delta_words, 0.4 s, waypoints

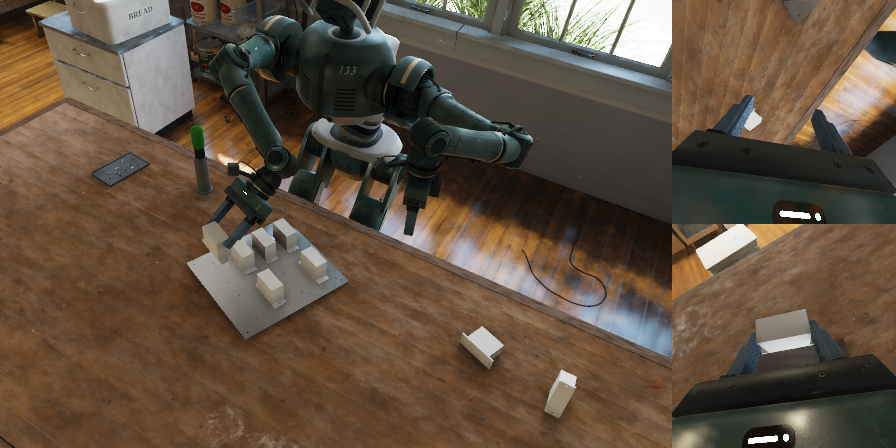R -211 876 890, -62 62 -48, -61 0 79, 66. L 213 809 898, 0 100 0, 27 0 96, 82. Base. Camera 1091, 4 68 73, 100 -5 0

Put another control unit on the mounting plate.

R right 0 tipaway 0 close 10 L right 0 tipnear 1 B500546500
